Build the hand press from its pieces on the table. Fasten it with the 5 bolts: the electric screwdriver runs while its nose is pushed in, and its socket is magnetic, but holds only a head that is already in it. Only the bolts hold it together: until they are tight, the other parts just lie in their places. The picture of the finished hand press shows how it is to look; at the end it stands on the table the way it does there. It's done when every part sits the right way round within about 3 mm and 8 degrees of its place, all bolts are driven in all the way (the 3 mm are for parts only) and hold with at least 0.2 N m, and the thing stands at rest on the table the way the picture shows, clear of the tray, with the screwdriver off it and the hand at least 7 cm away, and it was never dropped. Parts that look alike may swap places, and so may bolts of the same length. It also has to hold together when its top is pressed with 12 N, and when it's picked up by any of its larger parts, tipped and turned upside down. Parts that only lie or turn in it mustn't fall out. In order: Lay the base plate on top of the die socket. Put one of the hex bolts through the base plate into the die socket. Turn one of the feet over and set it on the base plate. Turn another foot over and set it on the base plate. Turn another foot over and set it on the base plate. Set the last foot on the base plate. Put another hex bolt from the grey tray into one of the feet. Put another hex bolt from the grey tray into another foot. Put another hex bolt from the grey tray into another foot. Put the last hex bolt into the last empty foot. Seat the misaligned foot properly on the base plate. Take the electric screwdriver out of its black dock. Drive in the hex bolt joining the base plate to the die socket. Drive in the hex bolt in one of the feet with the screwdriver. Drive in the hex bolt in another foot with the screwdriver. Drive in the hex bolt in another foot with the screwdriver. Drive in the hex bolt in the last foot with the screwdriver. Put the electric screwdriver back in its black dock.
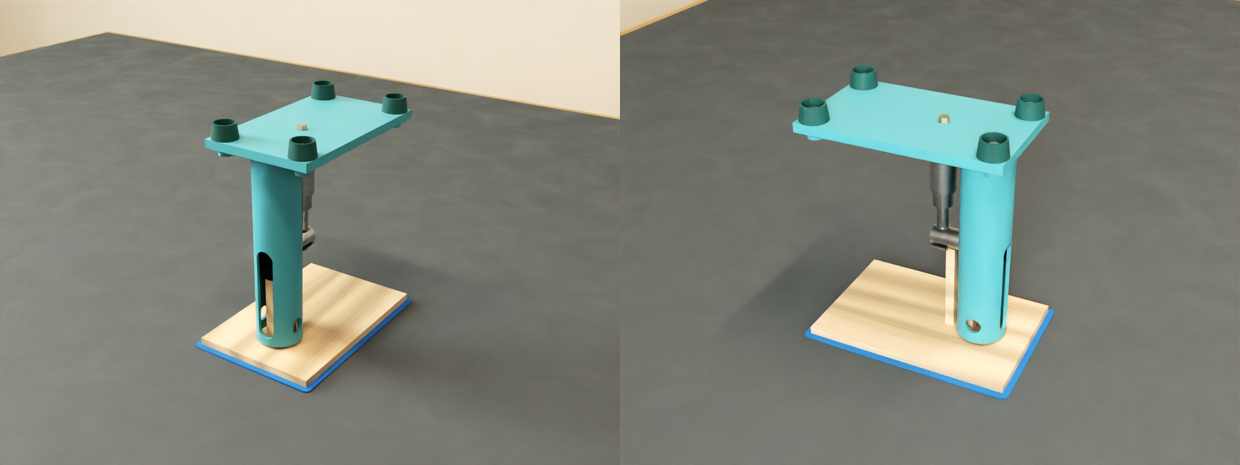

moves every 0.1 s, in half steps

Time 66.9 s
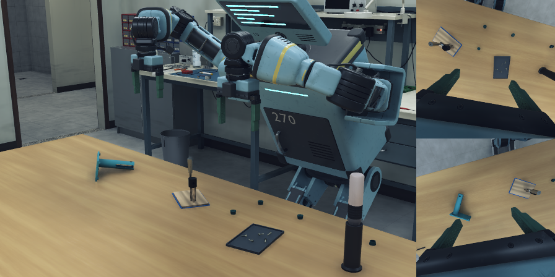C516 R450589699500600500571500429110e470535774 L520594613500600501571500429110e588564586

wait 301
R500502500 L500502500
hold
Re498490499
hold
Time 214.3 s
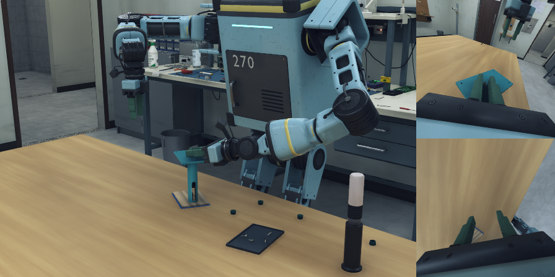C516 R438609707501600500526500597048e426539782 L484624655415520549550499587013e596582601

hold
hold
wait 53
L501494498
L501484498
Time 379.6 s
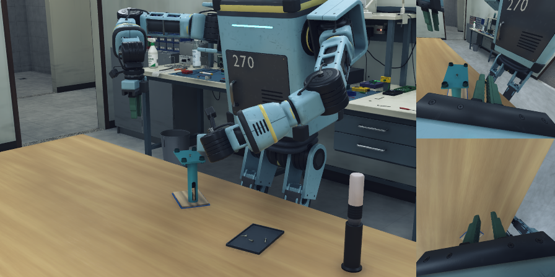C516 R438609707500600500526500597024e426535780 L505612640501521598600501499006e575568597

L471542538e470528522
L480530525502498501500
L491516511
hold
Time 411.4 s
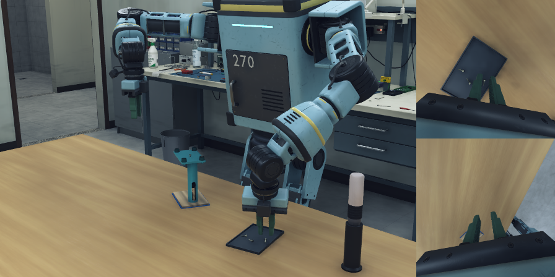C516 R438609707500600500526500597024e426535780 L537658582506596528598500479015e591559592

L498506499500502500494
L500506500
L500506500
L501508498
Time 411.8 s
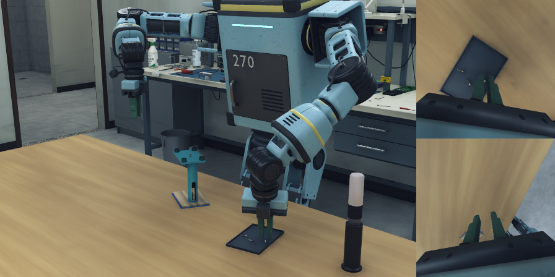C516 R438609707500600500526500597024e426535780 L537659582506596527598500478009e590560593

L500506500
L500506500
L500506500
L500506500
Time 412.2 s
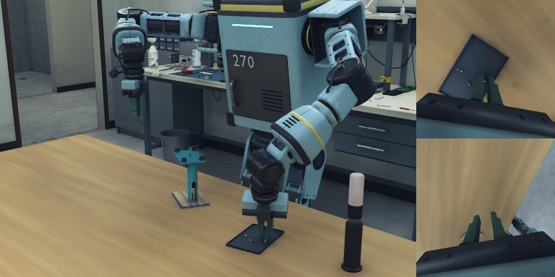C516 R438609707500600500526500597024e426535780 L537661582506596527598500479009e590561593

L500506500
L500506500
L500504500
L500502500
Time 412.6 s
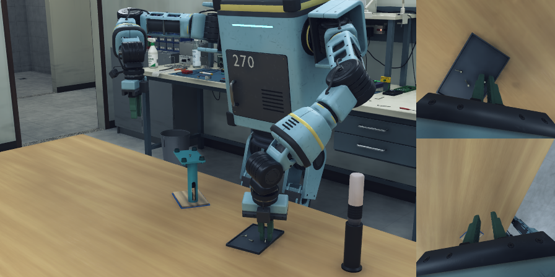C516 R438609707500600500526500597024e426535780 L537662582506596527598500479009e589562593

L500502500
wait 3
L500502500500500500491
hold
hold
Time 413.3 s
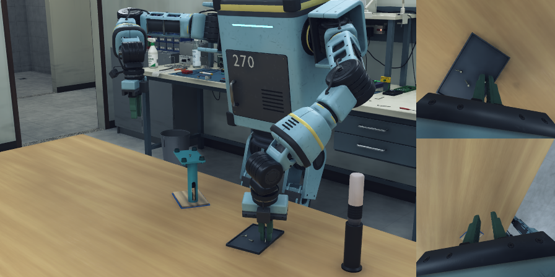C516 R438609707500600500526500597024e426535780 L537662582506596527598500479006e589562593

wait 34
L500498500
L500486500
L497468500500498500500
L495444504506496499500
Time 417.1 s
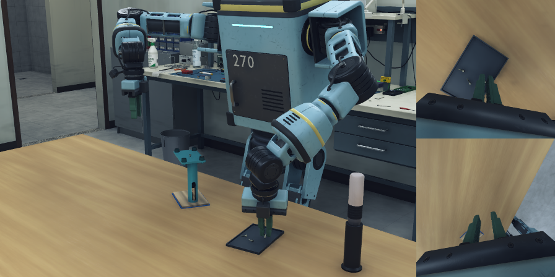C516 R438609707500600500526500597024e426535780 L536657582506596528598500479006e590560592

L490428507512492497500
L473420512522484497500
L454418520531478496500
L439422526538474496500
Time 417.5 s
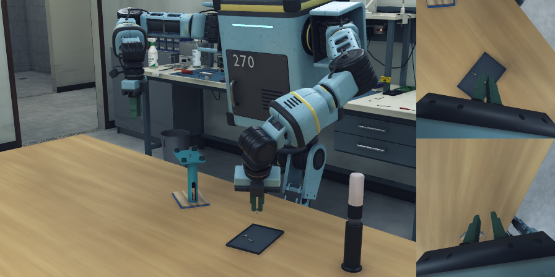C516 R438609707500600500526500597024e426535780 L529640586503589545600501492006e590555591

L431428530541470499500
L430436532543470500500
L428444531543470503500
L428450531544468506500e459518511
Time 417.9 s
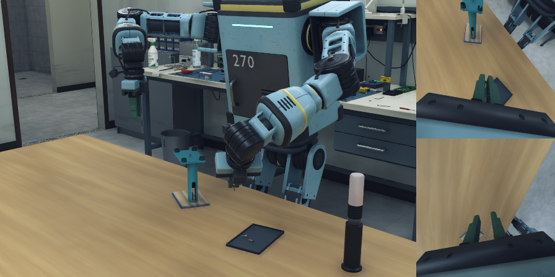C516 R438609707500600500526500597024e426535780 L514626592489570570599501515006e580558593

L428452531542468507500
L427454532543468510500
L426458534542468515500
L426462534541468516500
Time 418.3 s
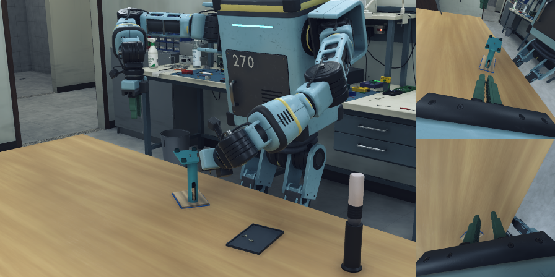C516 R438609707500600500526500597024e426535780 L498616599465544583592501538006e575563596

L425462535539468518500
L421466540537468521500
L419470546536470522500
L420478555535470524500
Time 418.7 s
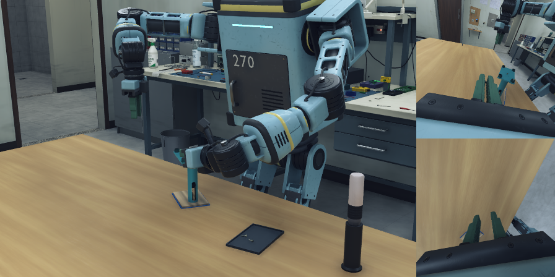C516 R438609707500600500526500597024e426535780 L481609608442513581581500558006e574571599

L428488561530472523500e504548521
L450508565523476520500
L472524569516482515500
L493536565510490510500
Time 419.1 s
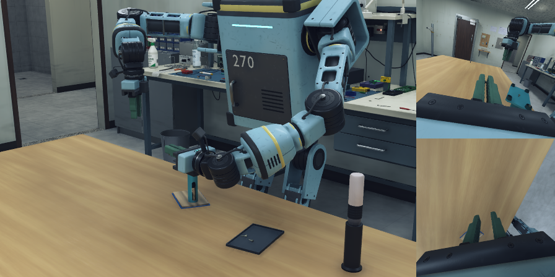C516 R438609707500600500526500597024e426535780 L471611622430493571571500570006e576582604

L505538559
L507532546
L507524530
L503512515
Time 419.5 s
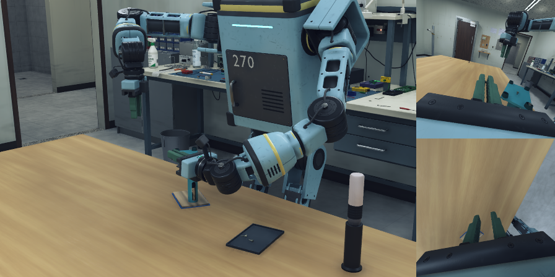C516 R438609707500600500526500597024e426535780 L472617630429491570571500571006e579588607

L501504506
hold
hold
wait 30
L507500508
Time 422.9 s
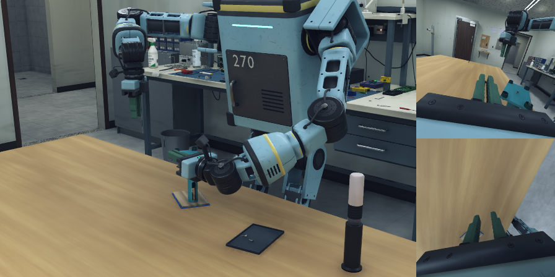C516 R438609707500600500526500597024e426535780 L473618631430491571571500571006e579588607

L516500522
L526502538
L532500550e541504496
L530502546
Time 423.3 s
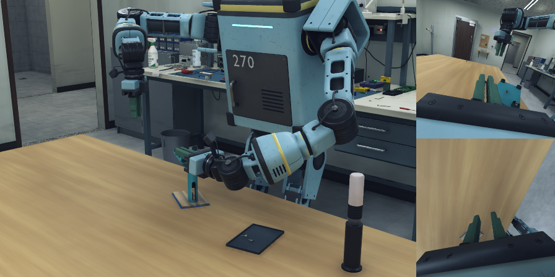C516 R438609707500600500526500597024e426535780 L477618638429492570571500571006e586590607

L522506537
L513514523
L505520509
L500516503
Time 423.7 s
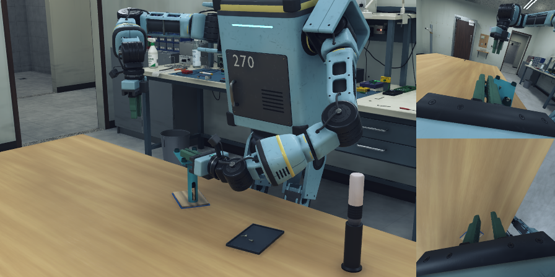C516 R438609707500600500526500597024e426535780 L481621643430492570571500571006e589591608

hold
hold
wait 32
L500502500
L500504500
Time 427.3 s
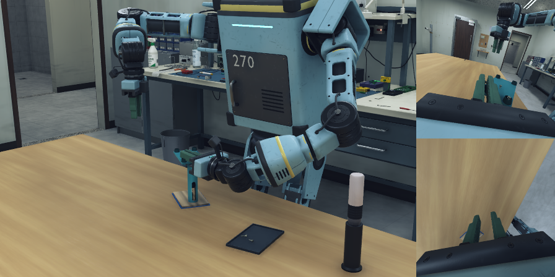C516 R438609707500600500526500597024e426535780 L480621644430492571571500571006e588592608

L500504500
L500504500
L500504500
L501506498
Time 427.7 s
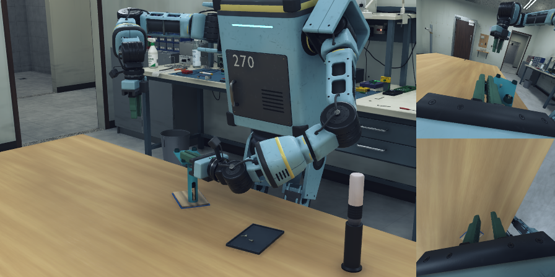C516 R438609707500600500526500597024e426535780 L481622644430491571571500571006e588592609

hold
hold
hold
hold
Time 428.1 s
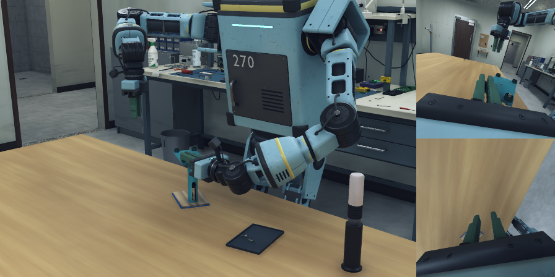C516 R438609707500600500526500597024e426535780 L481623643430491571571500571006e588593609

hold
hold
L500500500500500500514
L500500500500500500507
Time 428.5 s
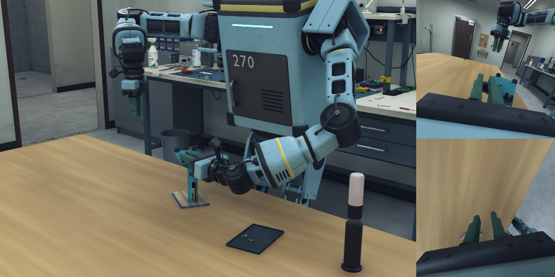C516 R438609707500600500526500597024e426535780 L481623643430491571571500571013e588593609

hold
hold
hold
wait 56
L500496500
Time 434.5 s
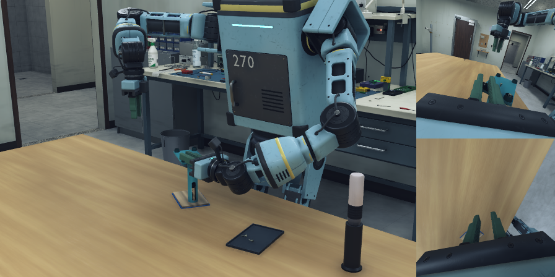C516 R438609707500600500526500597024e426535780 L481623643430491571571500571013e588593609

L501488498
L506480492
L520474480
L530468465498496499504
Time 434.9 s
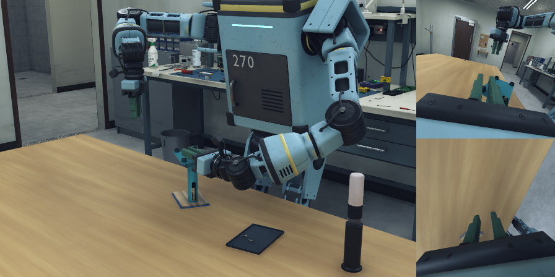C516 R438609707500600500526500597024e426535780 L483619642430492570571500571013e591590607

L534464446495486494500e559460470
L531464433491474488500
L520468425488462483500
L509474423486454479500
